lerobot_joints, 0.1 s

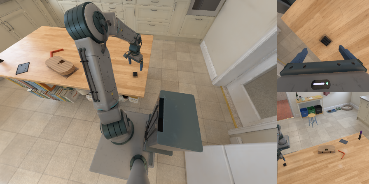R joints 63 31 -36 103 22 53 13, 61 -499 127, -1 -1 -100, 86 -50 0, 110. Torso joints 430. Base. Head -80 58. Camera -65 82 667, 9 -52 -85, -99 -17 0
{"j1.pos": 62.9, "j2.pos": 30.6, "j3.pos": -35.6, "j4.pos": 103.2, "j5.pos": 21.7, "j6.pos": 52.9, "j7.pos": 12.5, "grip.pos": 100, "t1.pos": 430.5, "forward.pos": 0.0, "left.pos": 0.0, "turn_left.pos": 0.0, "pan.pos": -80.1, "tilt.pos": 58.1}

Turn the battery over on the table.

{"j1.pos": 62.8, "j2.pos": 30.8, "j3.pos": -35.4, "j4.pos": 103.3, "j5.pos": 21.8, "j6.pos": 52.5, "j7.pos": 12.4, "grip.pos": 100, "t1.pos": 430.5, "forward.pos": 0.0, "left.pos": 0.0, "turn_left.pos": 0.0, "pan.pos": -79.9, "tilt.pos": 58.1}
